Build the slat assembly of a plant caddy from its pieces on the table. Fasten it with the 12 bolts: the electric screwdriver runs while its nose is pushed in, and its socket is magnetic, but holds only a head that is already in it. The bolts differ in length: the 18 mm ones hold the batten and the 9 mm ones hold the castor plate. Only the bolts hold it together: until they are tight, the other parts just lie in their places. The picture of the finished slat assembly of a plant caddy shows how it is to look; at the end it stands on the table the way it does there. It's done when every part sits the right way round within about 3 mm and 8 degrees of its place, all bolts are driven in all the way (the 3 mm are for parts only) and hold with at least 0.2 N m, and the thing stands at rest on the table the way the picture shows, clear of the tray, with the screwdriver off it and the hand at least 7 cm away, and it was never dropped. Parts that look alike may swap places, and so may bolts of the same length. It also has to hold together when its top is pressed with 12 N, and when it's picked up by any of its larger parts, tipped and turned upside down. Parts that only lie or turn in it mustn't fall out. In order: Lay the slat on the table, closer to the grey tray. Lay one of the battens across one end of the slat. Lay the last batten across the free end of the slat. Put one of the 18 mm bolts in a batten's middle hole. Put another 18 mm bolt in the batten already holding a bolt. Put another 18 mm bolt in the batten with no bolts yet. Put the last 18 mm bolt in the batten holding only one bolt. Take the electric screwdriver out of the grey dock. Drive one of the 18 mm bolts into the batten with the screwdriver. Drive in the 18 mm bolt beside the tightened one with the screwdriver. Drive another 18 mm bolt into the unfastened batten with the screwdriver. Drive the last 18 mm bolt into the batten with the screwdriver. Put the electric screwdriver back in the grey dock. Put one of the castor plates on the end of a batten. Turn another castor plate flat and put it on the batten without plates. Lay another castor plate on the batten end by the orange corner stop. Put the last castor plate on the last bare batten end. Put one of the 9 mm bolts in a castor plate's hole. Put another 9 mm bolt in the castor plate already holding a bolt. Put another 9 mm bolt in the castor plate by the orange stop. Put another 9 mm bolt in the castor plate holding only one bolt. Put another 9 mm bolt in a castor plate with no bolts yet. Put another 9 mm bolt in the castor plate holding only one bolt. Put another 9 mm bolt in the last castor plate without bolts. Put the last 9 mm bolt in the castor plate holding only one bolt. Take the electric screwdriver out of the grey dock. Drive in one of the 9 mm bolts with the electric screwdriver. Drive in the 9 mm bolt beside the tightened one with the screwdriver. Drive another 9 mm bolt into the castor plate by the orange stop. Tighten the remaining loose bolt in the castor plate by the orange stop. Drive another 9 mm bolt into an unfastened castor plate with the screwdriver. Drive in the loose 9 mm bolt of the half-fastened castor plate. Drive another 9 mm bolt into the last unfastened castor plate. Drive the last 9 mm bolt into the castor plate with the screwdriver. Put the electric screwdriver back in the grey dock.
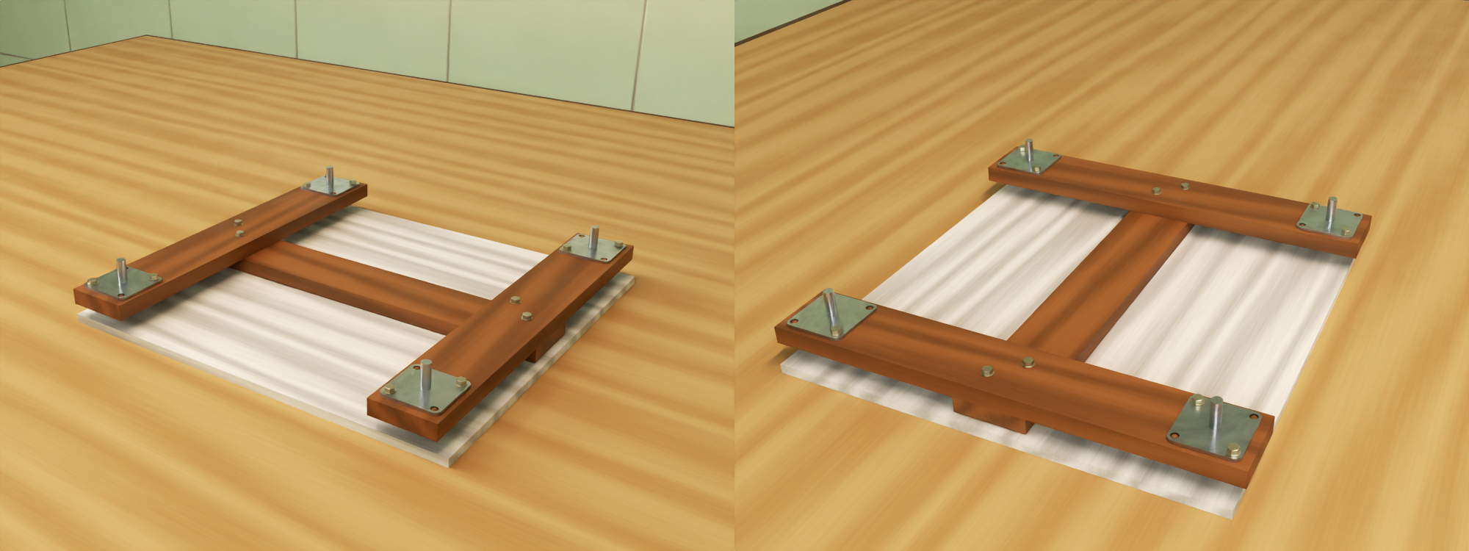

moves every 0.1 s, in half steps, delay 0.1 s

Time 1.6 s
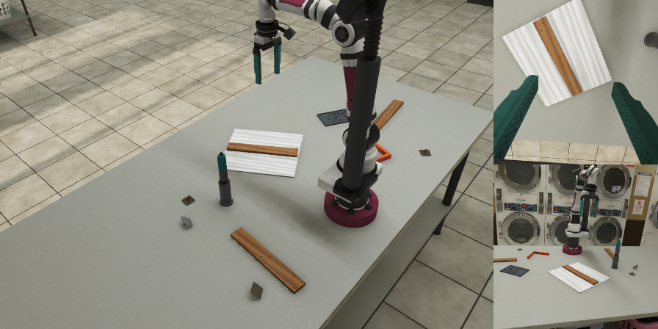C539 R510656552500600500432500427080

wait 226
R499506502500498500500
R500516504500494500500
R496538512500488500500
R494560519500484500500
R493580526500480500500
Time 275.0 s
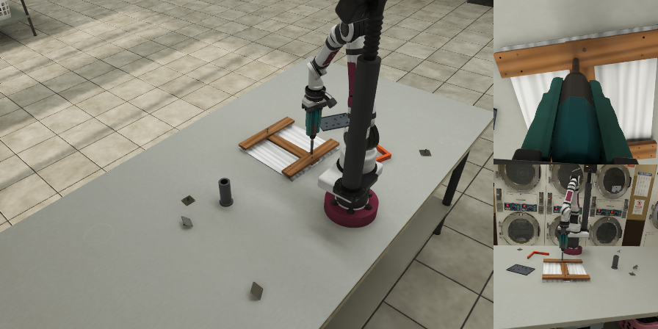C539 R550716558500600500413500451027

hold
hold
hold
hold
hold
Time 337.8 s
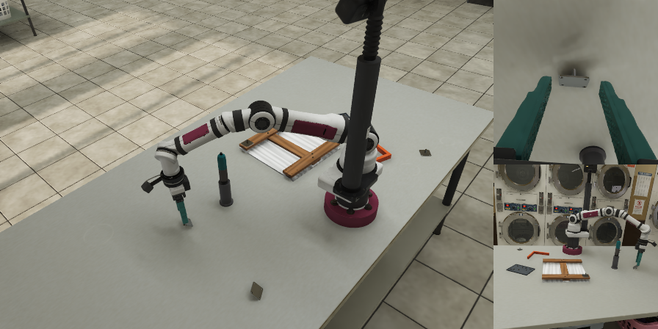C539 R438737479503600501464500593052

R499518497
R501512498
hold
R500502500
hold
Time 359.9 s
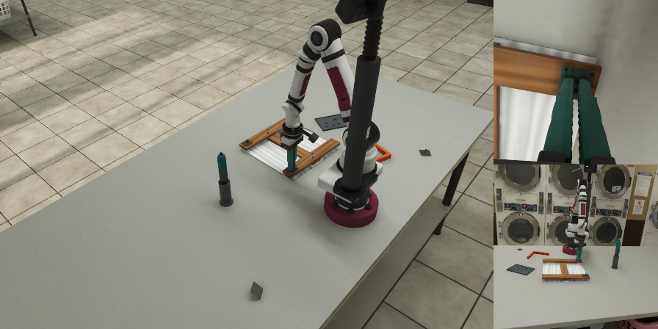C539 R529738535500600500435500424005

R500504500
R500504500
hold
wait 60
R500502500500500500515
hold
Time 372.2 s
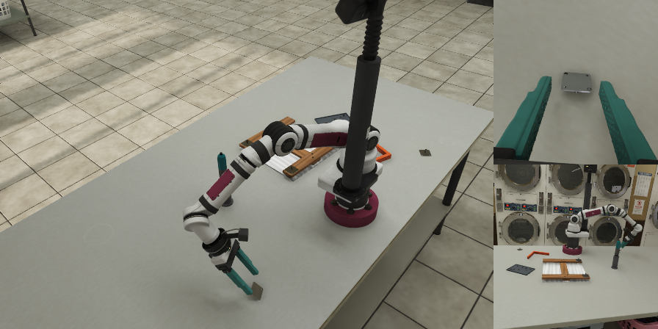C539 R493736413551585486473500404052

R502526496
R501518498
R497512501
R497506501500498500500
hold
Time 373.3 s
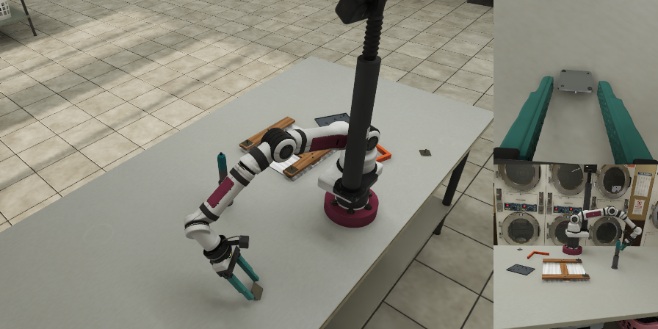C539 R493741413551585486473500404048

R500500500500500500496
hold
R500500500500500500496
hold
R500500500500500500496
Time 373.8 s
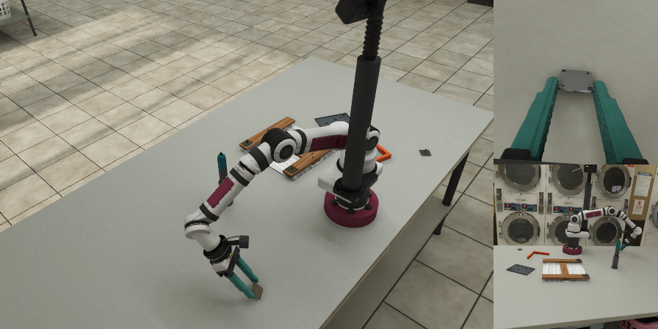C539 R493741413551585486474500403037

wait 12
R500498500
R500494500
R500486500506504501500
R500482500513510505500
R500486500525516509500
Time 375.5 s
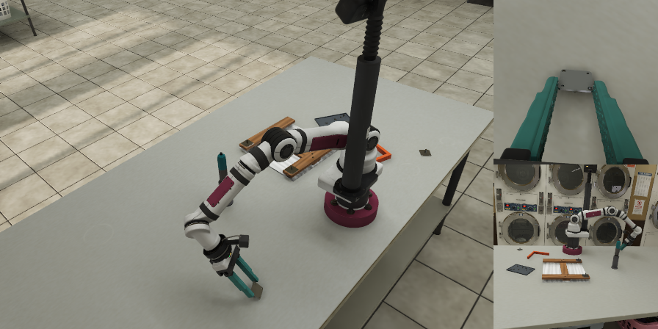C539 R493740413551585487473502404037

R500492500534520514500
R500496500538524518500
R499498502540526522500
R499498502540526526500
R497498501539524528500
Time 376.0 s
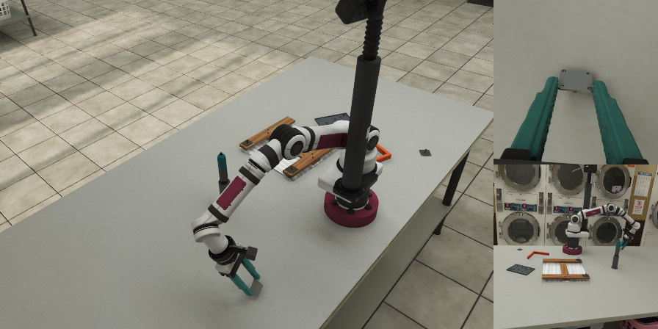C539 R493738413538592504454523414037

R497500501536524531500
R497500501535526532500
R499500502532528533500
R500500500530528537500
R500500500527528538500
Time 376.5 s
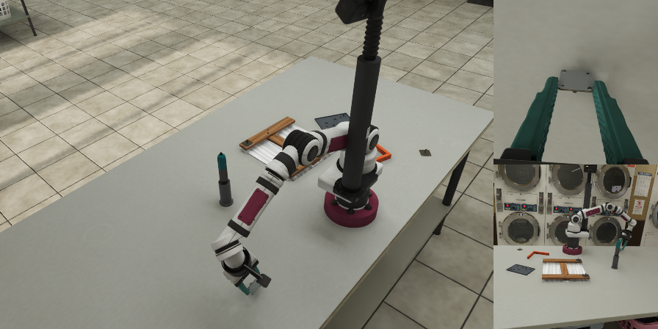C539 R493738414517594529429532437037

R500500500525528538500
R500500500522528539500
R500502500519528540500
R498502499515526535500
R498500499509522530500
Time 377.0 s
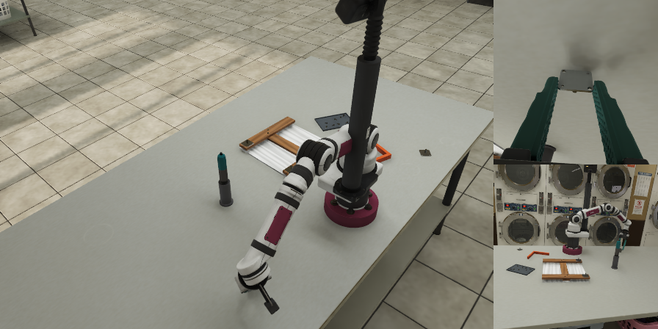C539 R493738414495588547408514464037

R500500500505514521500
R500500500503506511500
R500502500
hold
R500506500500502500500
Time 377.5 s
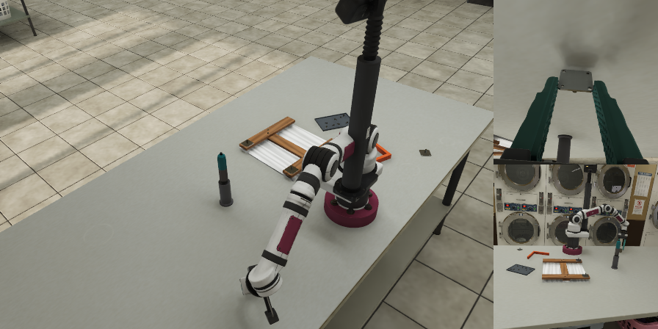C539 R492738414487584553403501475037

R500510500
R501508498494500499500
R501506494488500498500
R502506488476500494500
R505510482466500491500
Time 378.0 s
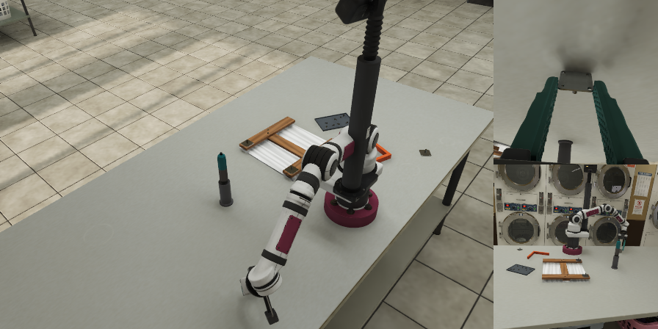C539 R493740413488586550403500475037

R506512481460500490500
R506514481457500488500
R505516482455500487500
R502516483457500488500
R502516488466500491500
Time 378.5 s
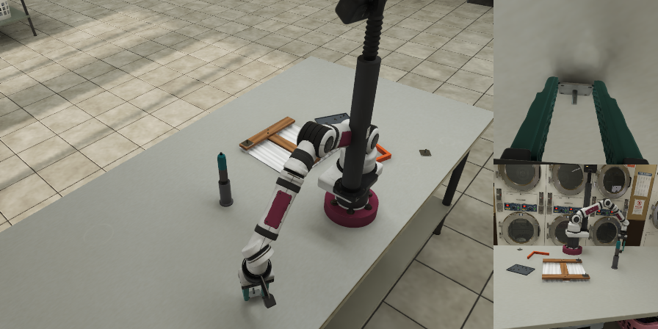C539 R494743409496598518403500475037

R501516489478500495500
R502512496488500496500
R501506498
R500502500
hold
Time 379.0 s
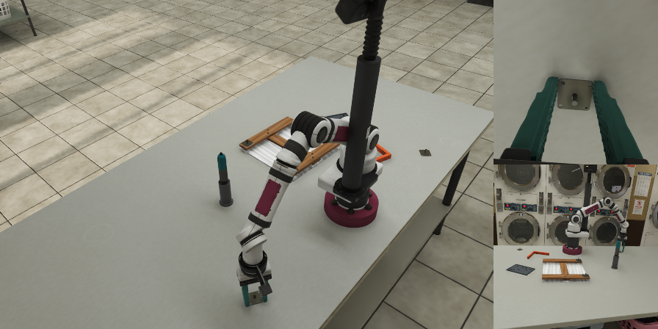C539 R494746407500600500403500475037

R500502500
hold
hold
hold
hold
R500502500500500500514
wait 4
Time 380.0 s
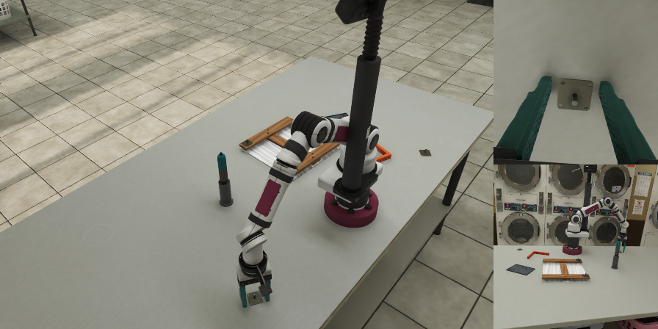C539 R494746406500600500403500475051

R500498500
R500490500500500500469
R499476506500498500500
R498464512
R497466514
R495474513503498499500
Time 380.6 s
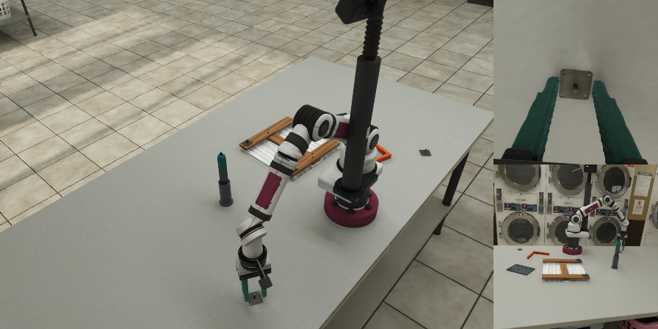C539 R494741408500600499403500474029

R497486510
hold
R502500501500500500500
hold
hold
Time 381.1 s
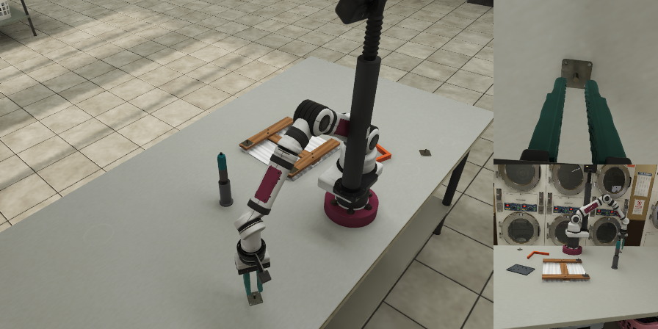C539 R493738410500600500404500474020

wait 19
R498506499
R497512501
R499518502
R500522500
R501524498
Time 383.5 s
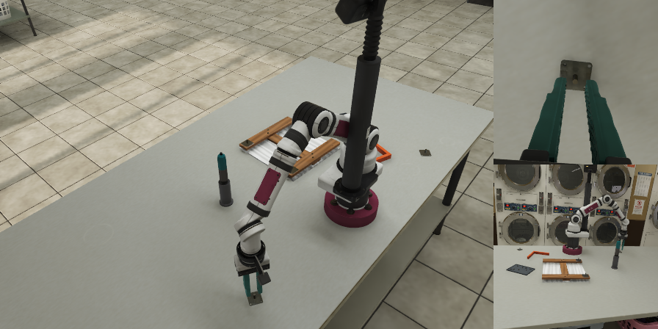C539 R493741410500600500404500474020

R501522498
R500516500
R498510499
hold
hold
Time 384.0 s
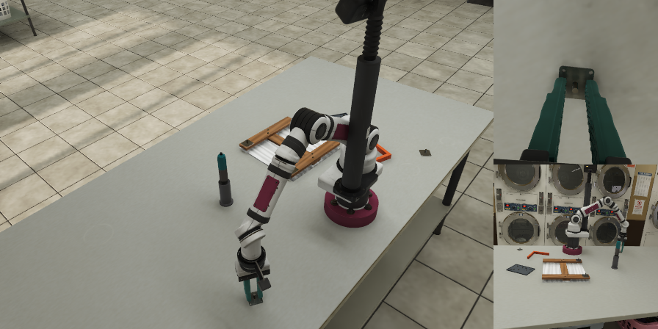C539 R493745409500600500404500474020

R500500500500500500480
hold
hold
hold
hold
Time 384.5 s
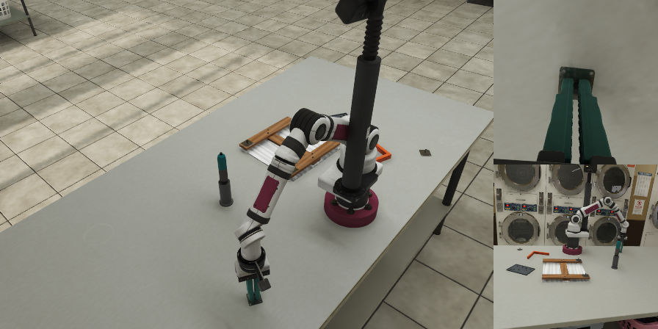C539 R493746409500600500404500474005

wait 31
R500498500
R500492500
R500486504
R493478517500504500500
R485472535500510500500
R476476560500518500500
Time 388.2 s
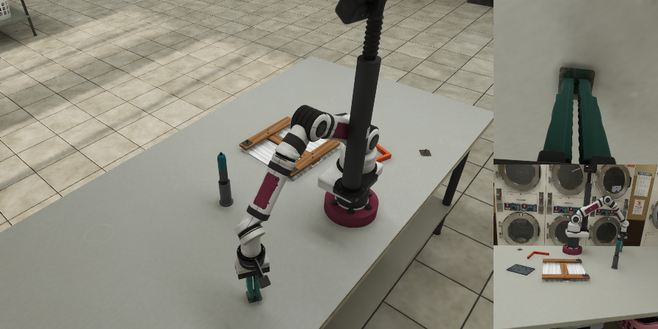C539 R493743411500600500403500475005

R471484582500524500500
R473488597503526499500
R479488602503528499500
R488486605503528499500
R496486607503528499500
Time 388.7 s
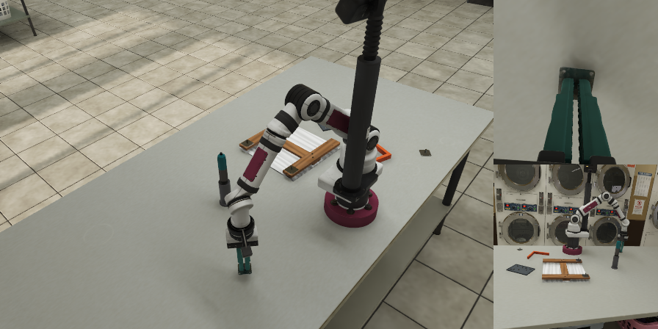C539 R487738431500600499400500494005

R502486610503530499500
R508488611503530499500
R512490611503530499500
R515490611504530500500
R520490609504534500500
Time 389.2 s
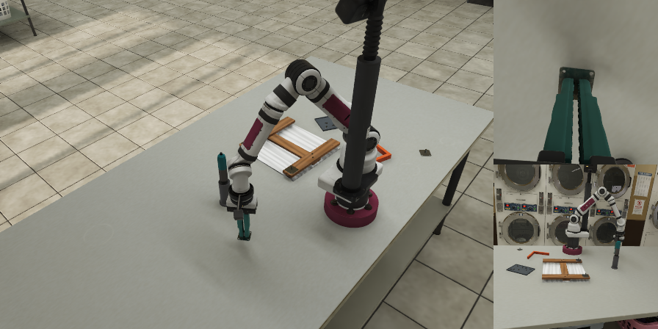C539 R488735459500600498402501520005

R527492606503534499500
R530494605504536497500
R531494603504536497500
R535494603503538499500
R541496604503540499500
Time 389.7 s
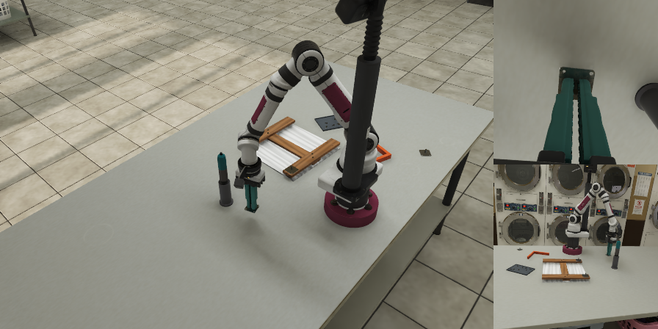C539 R494733486500600499413501549005

R548496601504542497500
R550496596504544497500
R553498595504546497500
R557498597504546497500
R559496596504548497500
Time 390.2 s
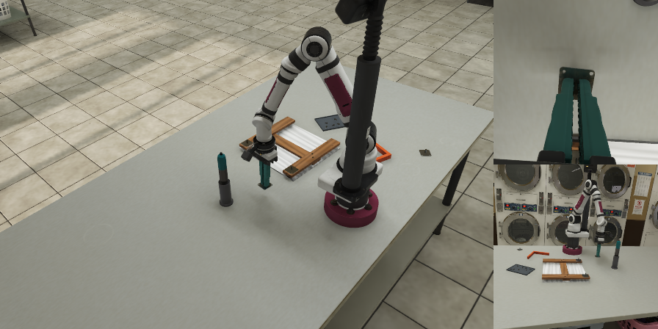C539 R506732511500600498437501578005

R560496592504548497500
R563500589504550497500
R566502588504550497500
R570502586504550497500
R571500584504552497500
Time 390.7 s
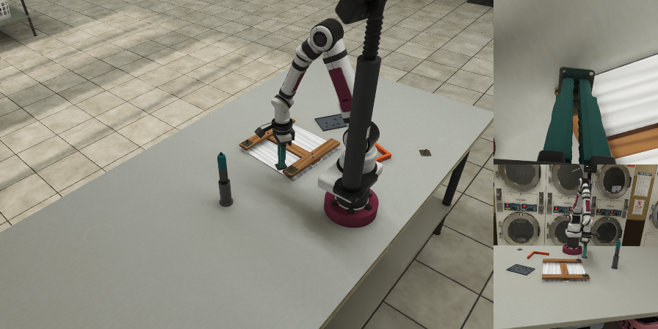C539 R522731534499600498475502597005

R573500583502552496500
R576502582502550496500
R579502577502550496500
R584502571503550495500
R587506566503548495500
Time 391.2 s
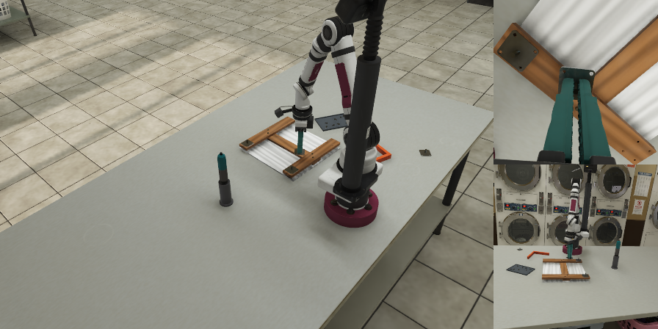C539 R541732554498600498520502598005

R590510560502548496500
R598512551502548496500
R601512544502546496500
R595510531502542496500
R577508517502534496500
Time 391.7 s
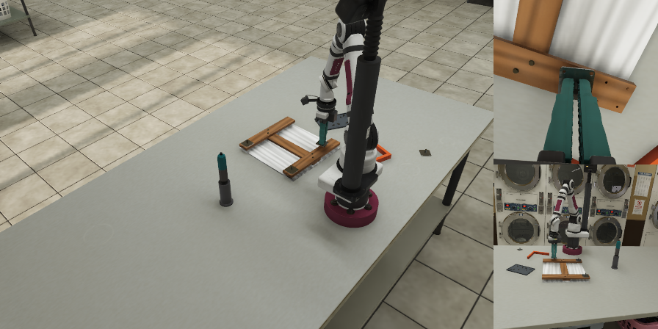C539 R564734568499600499558502581005

R553506508502522496500
R528502504499512497500
R511500501
hold
hold
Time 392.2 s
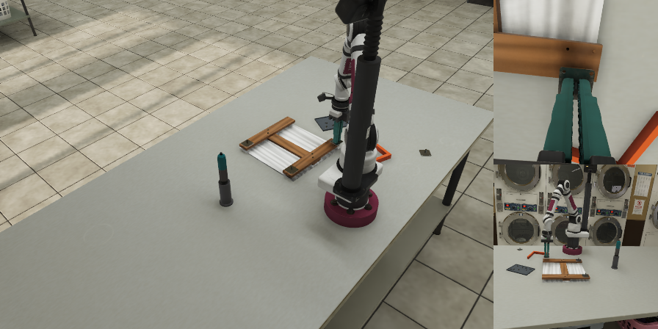C539 R576735570500600499572501569005

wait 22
R499500502
R498502504
R493506508
R489508512
R488510514
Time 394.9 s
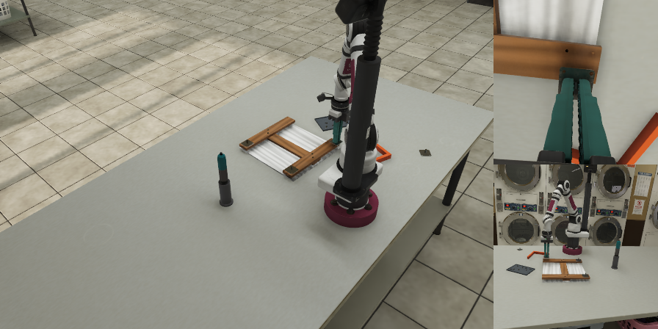C539 R575736571500600499572501569005

R487510516
R490508510
R493506505
R496504503502502501500
R499504502
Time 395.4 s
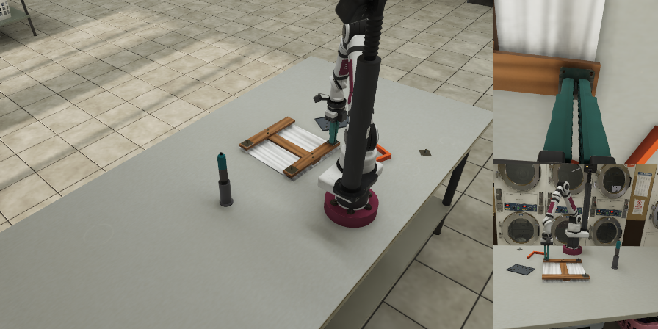C539 R573738574500600499572501569005

R500504500
R500504500
hold
R500502500
R500502500
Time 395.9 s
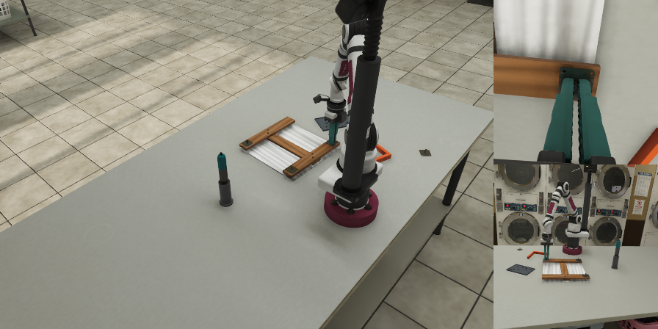C539 R573739574500600500573501569005

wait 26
R500502500500500500515
hold
hold
hold
hold
hold
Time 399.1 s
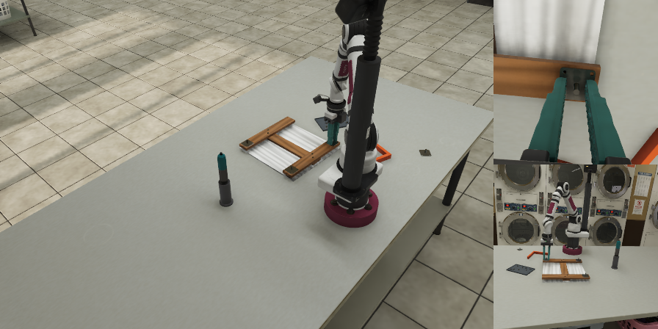C539 R573739574500600500573500569019

R500498500
R500494500
R503482499
R507458499
R517444502
R538452505
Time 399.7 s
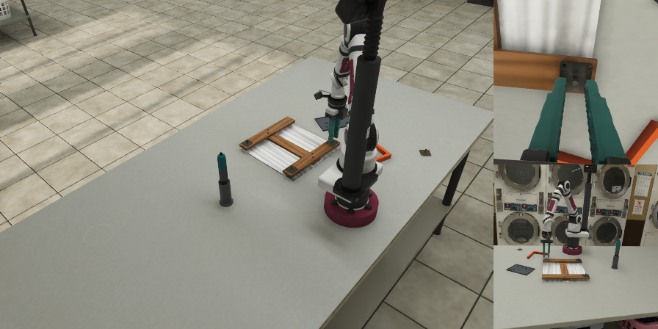C539 R574733574500600500573500569020

R561472506498502499500
R581486505498506499500
R595492506
R601496503501504498500
R606500498501504498500
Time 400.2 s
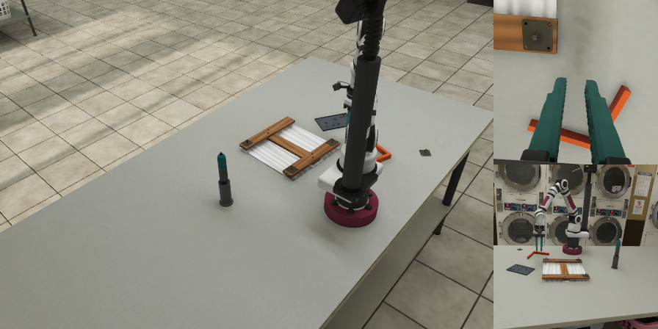C539 R592727576499600499574501567020

R606504494499506497500
R607506492
R602508487499504497500
R602510485
R602516480
